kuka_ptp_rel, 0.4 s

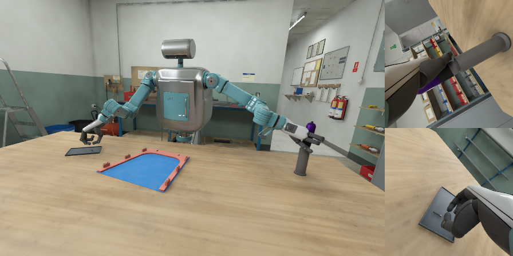R joints 48 9 -31 78 -9 -93 74, 626 -213 31, 7 5 -100, 64 -77 1, 0, tips 18 37 106, 19 57 108, 7 43 74. L joints 4 64 6 86 -9 -90 14, 319 767 151, -67 66 -34, -71 -71 1, 0, tips 64 -95 80, 23 -81 105, 5 -84 111. Torso joints 249. Base. Camera 1187 598 353, -89 -40 -24, -42 91 4

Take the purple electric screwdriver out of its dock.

L: PTP_REL {A1 -0.58, A2 0.13, A3 0.57, A4 0.23, A5 0.63, A6 0.01, A7 -0.49}
